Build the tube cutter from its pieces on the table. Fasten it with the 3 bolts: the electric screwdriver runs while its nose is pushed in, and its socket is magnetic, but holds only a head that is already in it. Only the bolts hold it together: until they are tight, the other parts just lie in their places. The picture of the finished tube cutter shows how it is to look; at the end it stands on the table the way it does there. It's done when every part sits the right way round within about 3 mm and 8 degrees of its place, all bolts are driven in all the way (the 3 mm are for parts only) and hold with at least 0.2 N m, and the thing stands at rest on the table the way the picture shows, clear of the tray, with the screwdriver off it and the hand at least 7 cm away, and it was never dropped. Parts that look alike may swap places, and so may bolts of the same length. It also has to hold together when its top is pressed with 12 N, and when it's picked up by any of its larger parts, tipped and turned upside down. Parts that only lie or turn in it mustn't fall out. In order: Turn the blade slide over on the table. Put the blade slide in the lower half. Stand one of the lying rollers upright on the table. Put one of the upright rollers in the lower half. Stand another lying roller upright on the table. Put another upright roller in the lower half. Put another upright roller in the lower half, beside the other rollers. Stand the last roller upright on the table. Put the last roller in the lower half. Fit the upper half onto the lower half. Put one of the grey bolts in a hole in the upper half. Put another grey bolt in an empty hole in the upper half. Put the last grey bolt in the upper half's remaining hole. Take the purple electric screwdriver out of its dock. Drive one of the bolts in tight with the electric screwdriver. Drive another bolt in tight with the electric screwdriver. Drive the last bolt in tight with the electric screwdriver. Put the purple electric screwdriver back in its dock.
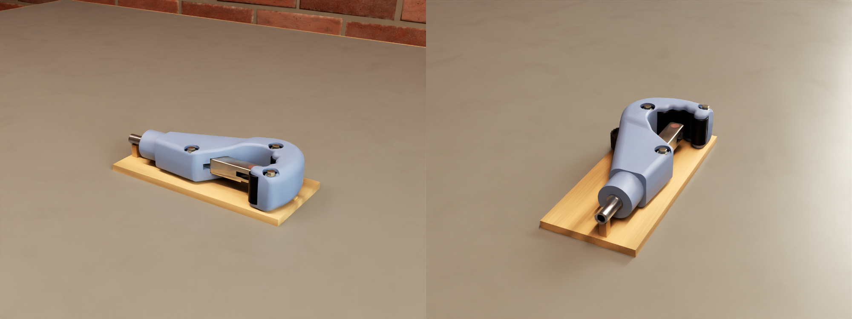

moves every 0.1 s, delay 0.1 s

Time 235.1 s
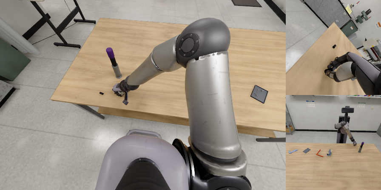C564 R464636315500600501407500538005t513529604i520546605m505548606r492536547e527532291 E508564

R514485504500504500500t499511497
R526486508500507500500
R540489514500510500500
R550492517500513499500m500492496
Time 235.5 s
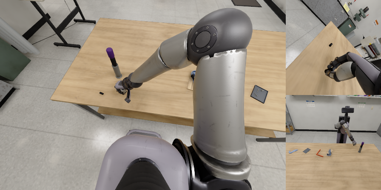C564 R472631318500600501411500545005t513529605i520545605m505548606r492536547e533528288 E508564

R556494519501514499500i499497499
R557495519501515499500
R558495519501515500500
R558496518500515500500
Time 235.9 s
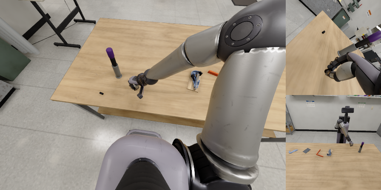C564 R492629325501600502420499560005t513529605i520546605m506548606r492536547e546525286 E508564

R558496518500515500500
R557497519500515499500t500511496
R557497520500515499500
R556497521500515499500
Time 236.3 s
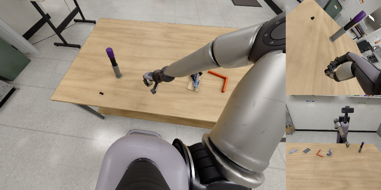C564 R515628333501600501434499575005t513529604i520546605m506548606r492536547e558525282 E508564

R557496521500516499500
R557496521501516499500
R557496520501515499500
R557496520501515500500
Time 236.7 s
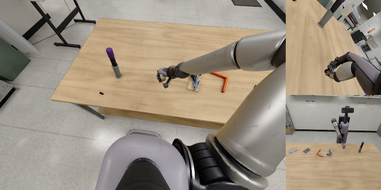C564 R532627339501600502447499585005t513529604i520546605m506548606r492536547e567525279 E508564

R558495519500515500500m499491496
R558494519500515499500
R557494519500515499500
R557494520500516499500
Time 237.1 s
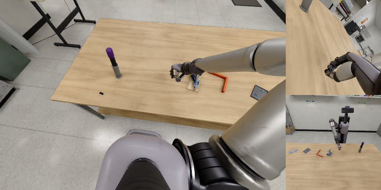C564 R553625346502600502463499593005t513529604i520546605m506547606r492536547e575527275 E508564

R558495520500516499500
R558496520500516499500
R558496519501515499500m499491495
R557496519501515499500
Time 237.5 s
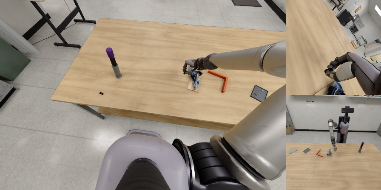C564 R576624354503600501484499599005t513529604i520546605m506547605r492536547e579531275 E508564

R555497518501515499500i500498499
R550499517500514499500
R541501514500511499500
R531503510500508499500
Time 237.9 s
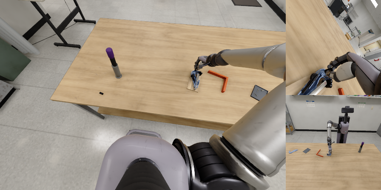C565 R593624360503600501499499600005t513529604i520545605m506547605r492536547e581536277 E508564

R519503506501505500500
R509502502501503500500
hold
R500500500
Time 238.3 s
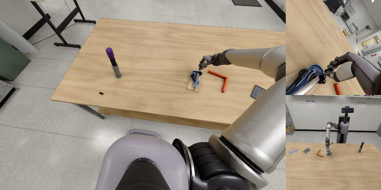C564 R597625361503600501503499600005t513529604i520545605m506547605r492536547e582539278 E508564

hold
hold
hold
hold
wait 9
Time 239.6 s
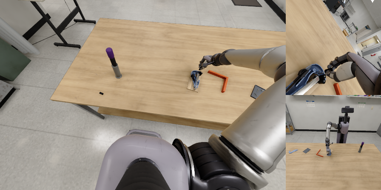C564 R597625361503600501503499600005t513529604i520546605m506547605r492536547e582539278 E508564

hold
hold
Ri499499500
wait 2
Ri500497499
hold
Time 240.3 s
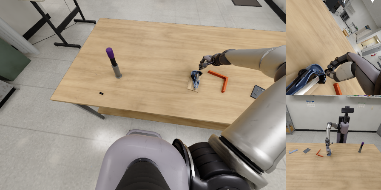C564 R597625361503600501503499600005t513529604i520546605m506547605r492536547e582539278 E508564

hold
Ri499498499
hold
hold
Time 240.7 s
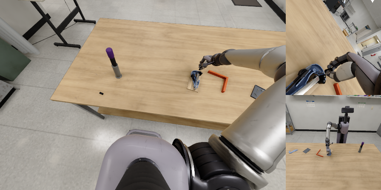C564 R597625361503600501503499600005t513529604i520546605m506547605r492536547e582539278 E508564

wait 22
Rt499510497
hold
Ri500499500
hold
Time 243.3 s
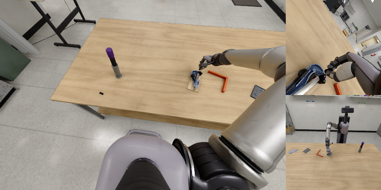C564 R597625361503600501503499600005t513529604i520546605m506547605r492536547e582539278 E508564

Rt499511496
Ri499498499
hold
hold
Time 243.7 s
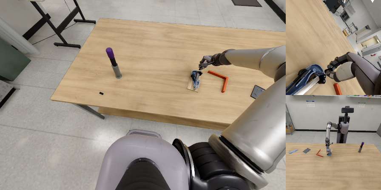C564 R597625361503600501503499600005t513529604i520546605m506547605r492536547e582539278 E508564

hold
Rt499511497
hold
hold
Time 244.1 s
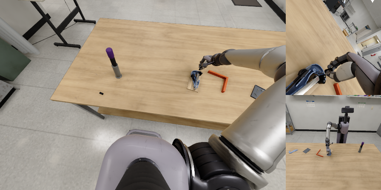C564 R597625361503600501503499600005t513529604i520546605m506547605r492536547e582539278 E508564

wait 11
R498500499
hold
R498502499
R499503498
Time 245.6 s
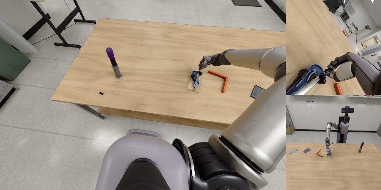C564 R597626361503600501503499600005t513529605i520546605m506547605r492536547e582539278 E508564

R499504498
R499503499500500501500
R499503499
R499502499
